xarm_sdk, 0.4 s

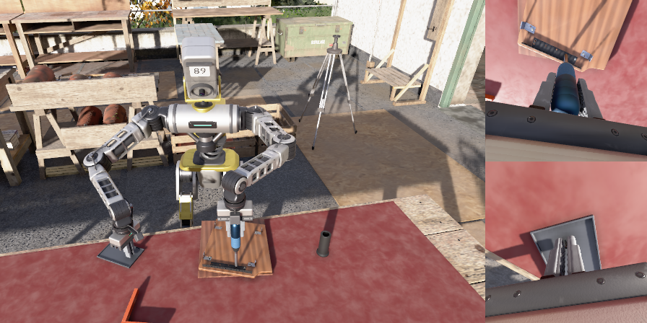R 501 -254 25, 0 -1 -100, 92 -40 0, 6. L 562 145 190, -1 1 -100, -2 100 1, 32. Base. Camera 1407 168 1005, -85 0 -53, 0 100 0
right.set_servo_cartesian([501.5, -253.7, 24.9, 180.0, 0.4, 66.3])
right.set_gripper_position(46)
left.set_servo_cartesian([562.2, 145.1, 189.6, 179.4, -0.7, -178.7])
left.set_gripper_position(250)
base.move(0.0, 0.0, 0.0)

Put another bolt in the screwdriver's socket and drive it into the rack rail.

right.set_servo_cartesian([497.7, -258.8, 17.7, 179.9, 0.4, 82.5])
right.set_gripper_position(0)
left.set_servo_cartesian([562.0, 145.1, 190.7, 179.4, -0.6, -178.7])
left.set_gripper_position(173)
